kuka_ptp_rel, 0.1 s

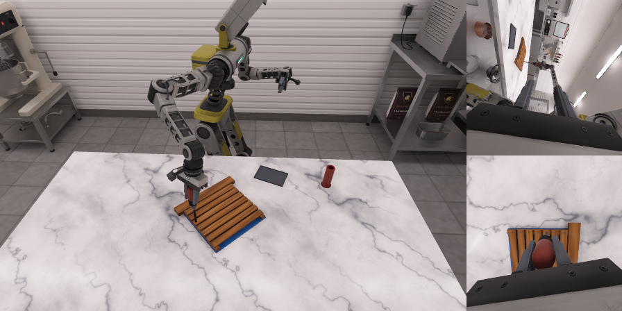R joints 64 115 -90 82 -88 66 79, 144 -715 174, -7 -20 -98, -94 34 0, 32. L joints -10 33 5 115 123 -80 -165, 309 143 238, 0 -100 1, 0 1 100, 40. Torso joints 435. Base. Camera 524 -1324 987, -25 72 -65, 95 32 -1

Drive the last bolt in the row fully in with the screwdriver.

R: PTP_REL {A1 -0.02, A2 0.03, A3 0.08, A4 0.03, A5 0.00, A6 0.07, A7 0.00}
R: GRIP(0.0)
